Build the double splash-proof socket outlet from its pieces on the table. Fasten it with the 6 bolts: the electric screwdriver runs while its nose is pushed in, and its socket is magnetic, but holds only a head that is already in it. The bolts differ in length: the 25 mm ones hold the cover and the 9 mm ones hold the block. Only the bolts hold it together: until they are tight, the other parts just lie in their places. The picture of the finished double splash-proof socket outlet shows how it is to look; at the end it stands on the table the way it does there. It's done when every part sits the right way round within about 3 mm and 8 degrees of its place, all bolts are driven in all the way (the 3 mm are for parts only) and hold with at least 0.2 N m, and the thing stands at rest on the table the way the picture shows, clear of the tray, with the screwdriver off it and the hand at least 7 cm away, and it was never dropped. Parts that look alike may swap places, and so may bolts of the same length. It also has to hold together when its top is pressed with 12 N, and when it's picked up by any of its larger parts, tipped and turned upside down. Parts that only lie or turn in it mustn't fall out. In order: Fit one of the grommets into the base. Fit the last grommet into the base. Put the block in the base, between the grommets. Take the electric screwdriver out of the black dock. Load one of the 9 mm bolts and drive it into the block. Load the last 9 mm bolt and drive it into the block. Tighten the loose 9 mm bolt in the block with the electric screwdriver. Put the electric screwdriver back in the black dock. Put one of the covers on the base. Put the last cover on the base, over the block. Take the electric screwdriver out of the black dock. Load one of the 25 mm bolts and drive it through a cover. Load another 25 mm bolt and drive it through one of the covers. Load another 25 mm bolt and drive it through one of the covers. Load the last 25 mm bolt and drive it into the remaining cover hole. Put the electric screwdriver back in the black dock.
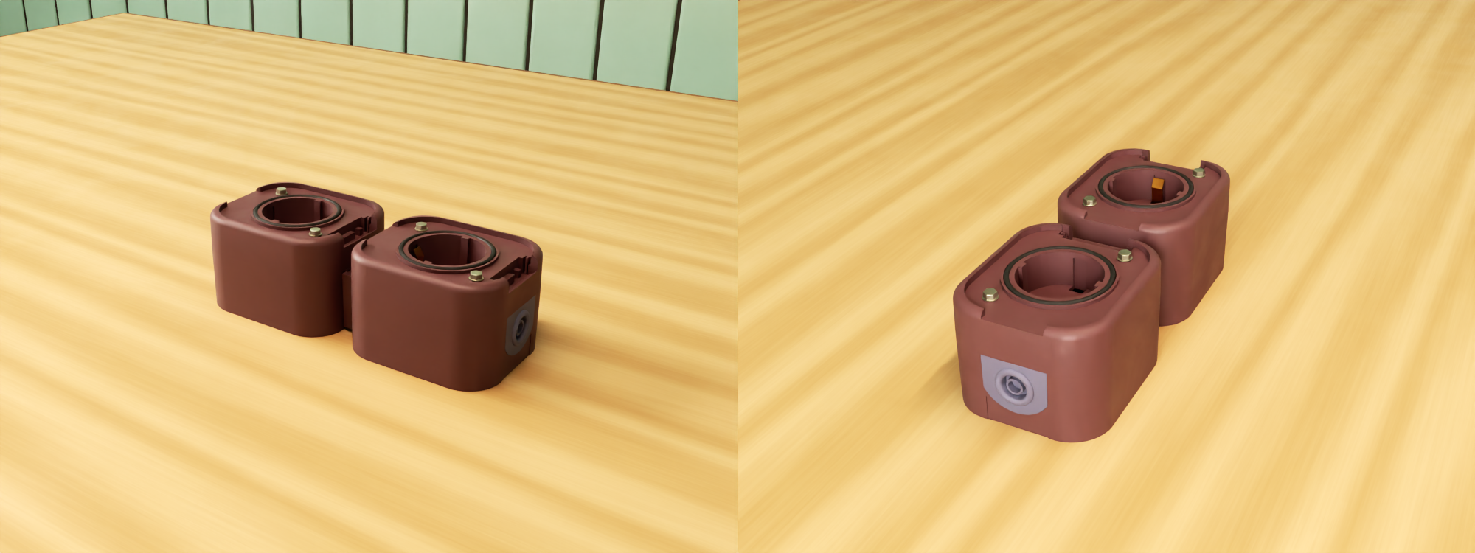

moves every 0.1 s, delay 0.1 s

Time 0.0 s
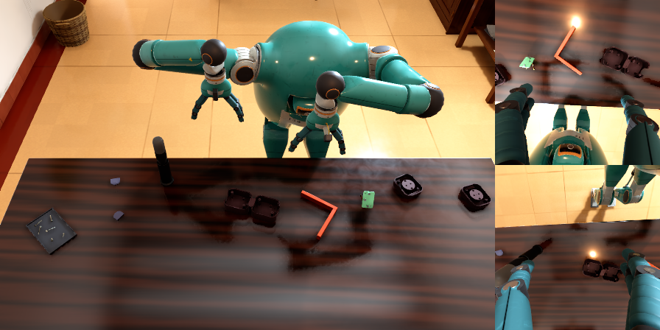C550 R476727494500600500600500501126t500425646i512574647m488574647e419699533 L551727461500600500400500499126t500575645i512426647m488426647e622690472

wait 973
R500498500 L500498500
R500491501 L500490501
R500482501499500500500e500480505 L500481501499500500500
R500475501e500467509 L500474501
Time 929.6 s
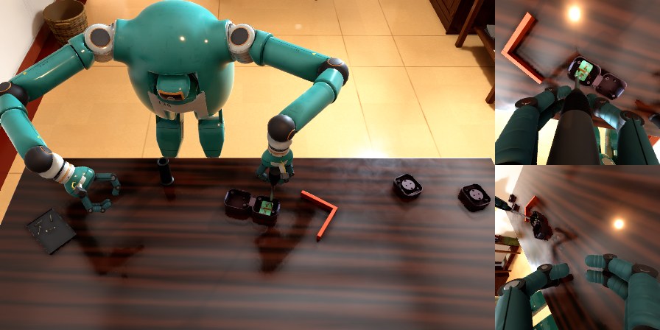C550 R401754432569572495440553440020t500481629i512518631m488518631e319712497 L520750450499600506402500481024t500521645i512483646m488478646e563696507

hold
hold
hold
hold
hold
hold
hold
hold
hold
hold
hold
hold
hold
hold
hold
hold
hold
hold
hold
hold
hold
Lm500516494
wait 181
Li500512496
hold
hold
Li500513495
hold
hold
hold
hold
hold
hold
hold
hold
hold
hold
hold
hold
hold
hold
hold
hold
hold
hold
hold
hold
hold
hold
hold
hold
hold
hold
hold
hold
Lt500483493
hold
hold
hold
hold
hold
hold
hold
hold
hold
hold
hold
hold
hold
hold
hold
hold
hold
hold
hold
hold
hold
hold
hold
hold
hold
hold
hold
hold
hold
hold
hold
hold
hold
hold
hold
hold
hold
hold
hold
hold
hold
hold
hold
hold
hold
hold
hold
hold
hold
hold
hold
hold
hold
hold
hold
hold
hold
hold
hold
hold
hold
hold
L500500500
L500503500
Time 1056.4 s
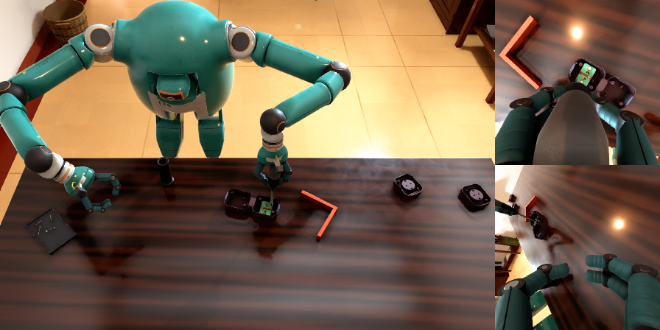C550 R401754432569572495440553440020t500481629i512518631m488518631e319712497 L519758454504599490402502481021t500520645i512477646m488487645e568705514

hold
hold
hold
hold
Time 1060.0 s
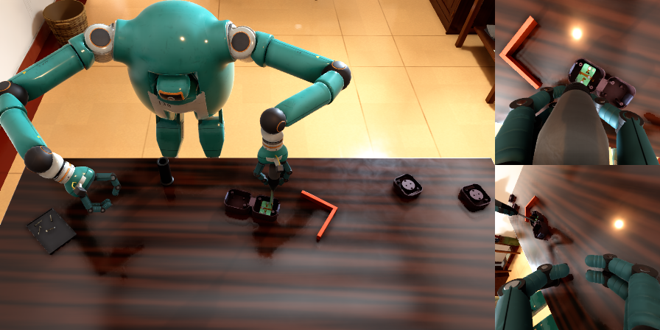C550 R401754432569572495440553440020t500481629i512518631m488518631e319712497 L519758454504599489402502481021t500520645i512477646m488487645e568704515

hold
hold
hold
hold
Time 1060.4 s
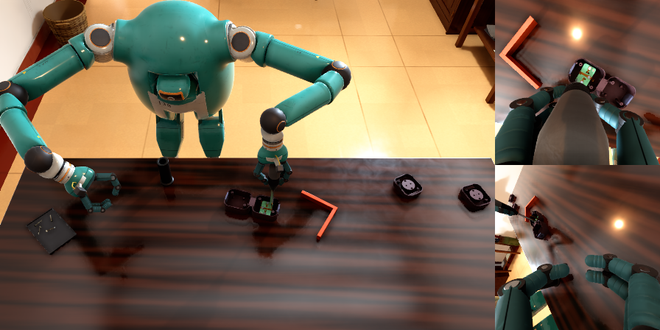C550 R401754432569572495440553440020t500481629i512518631m488518631e319712497 L519758454504599489402502481021t500520645i512477646m488487645e568704515

hold
hold
hold
hold
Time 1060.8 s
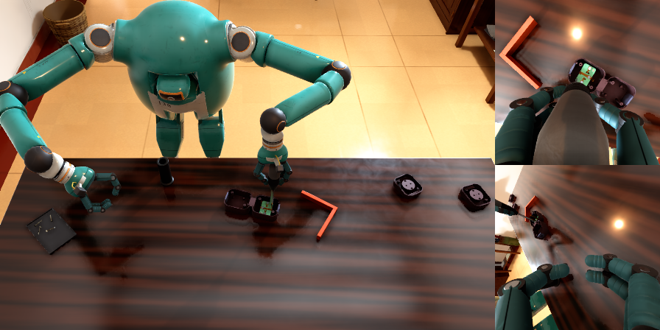C550 R401754432569572495440553440020t500481629i512518631m488518631e319712497 L519758454504599489402502481021t500520645i512477646m488487645e568704515

hold
hold
hold
hold
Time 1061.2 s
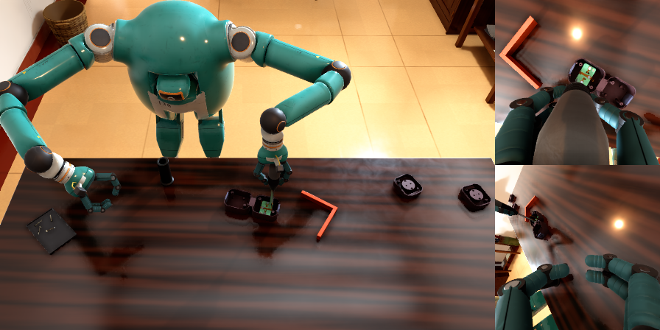C550 R401754432569572495440553440020t500481629i512518631m488518631e319712497 L519758454504599489402502481021t500520645i512477646m488487645e568704515

hold
hold
hold
hold
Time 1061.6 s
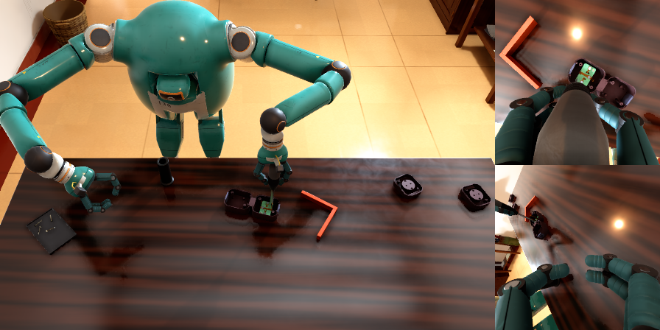C550 R401754432569572495440553440020t500481629i512518631m488518631e319712497 L519758454504599489402502481021t500520645i512477646m488487645e568704515

hold
hold
hold
hold
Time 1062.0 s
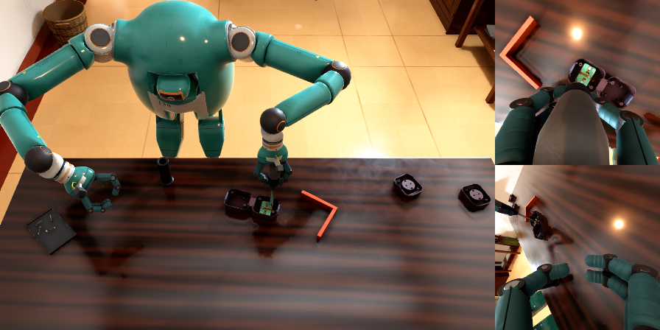C550 R401754432569572495440553440020t500481629i512518631m488518631e319712497 L519758454504599489402502481021t500520645i512477646m488487645e568704515

hold
L500502500
L500503500
hold
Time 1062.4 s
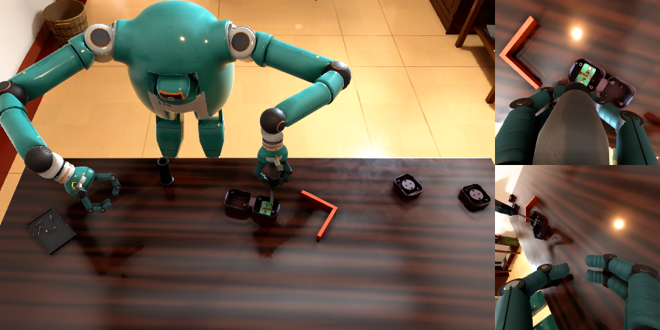C550 R401754432569572495440553440020t500481629i512518631m488518631e319712497 L519758454504599489402502481021t500520645i512477646m488487645e568705515

hold
hold
hold
hold
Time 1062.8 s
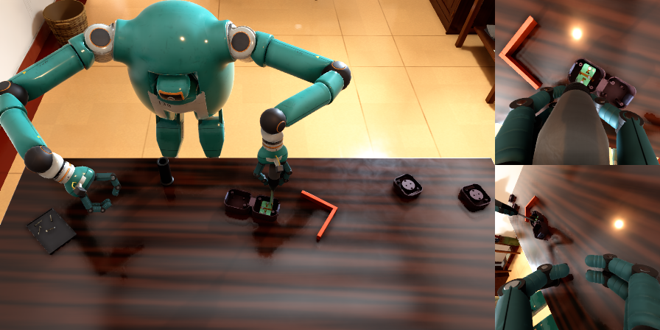C550 R401754432569572495440553440020t500481629i512518631m488518631e319712497 L519758454504599489402502481021t500520645i512477646m488487645e568705515

hold
Lm500505498
hold
hold
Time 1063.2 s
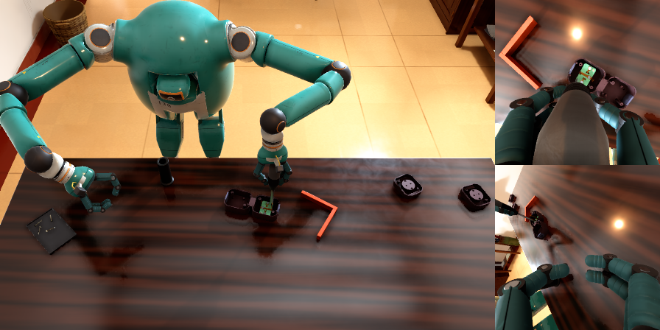C550 R401754432569572495440553440020t500481629i512518631m488518631e319712497 L519758454504599489402502481021t500520645i512477646m488487645e568705515

Lt500485495
Lt500486496i500519493m500504499
Lt500494498i500509497m500502499
Lt500501500i500499500m500499500
